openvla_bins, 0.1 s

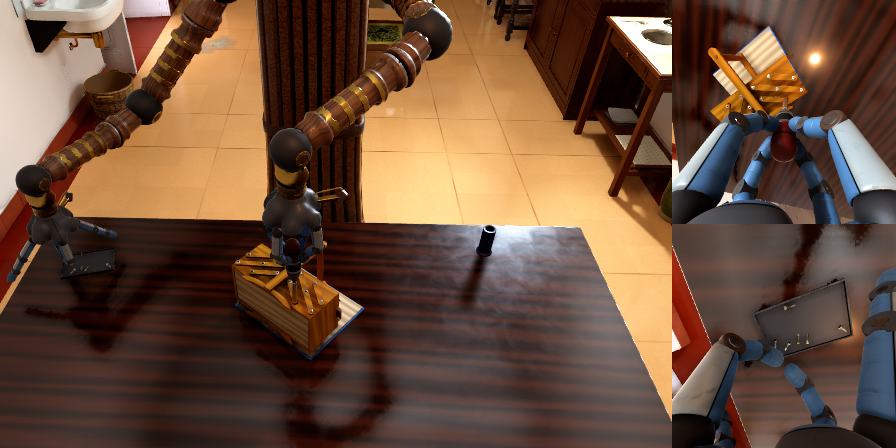R -778 101 1632, -2 75 66, 64 52 -57, 10, tips 0 -15 162, 143 0 160, 0 15 163, -146 0 158. L -97 64 1275, -4 73 68, 88 35 -33, 28, tips 0 23 177, 23 1 177, 2 -24 178, -23 -1 177. Base. Camera 1982, 2 -75 -66

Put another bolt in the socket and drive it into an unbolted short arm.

128 128 128 128 128 128 14 128 128 128 128 128 128 128 128 128 128 128 128 128 127 127 128 128 128 16 128 128 128 128 128 128 128 128 128 128 128 128 128 128 128
